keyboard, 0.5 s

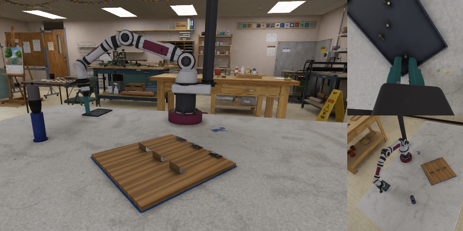R -456 275 1102, 5 100 3, 54 0 -84, 11. Camera 295, 0 26 97, 100 -2 0

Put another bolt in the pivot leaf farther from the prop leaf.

> f3 i1 l1 x3
